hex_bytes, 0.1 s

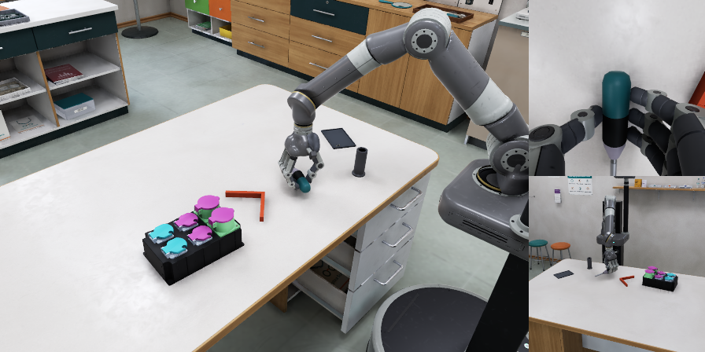R 130 860 1226, 1 100 -5, -97 0 -23, 30, tips 0 -29 176, 30 23 178, 0 24 178, -30 24 178. Base. Camera 915, 1 57 82, 100 -1 0

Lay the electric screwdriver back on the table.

7F27DB8488047DD7F6E75800800800800800800800800800800800800800800800
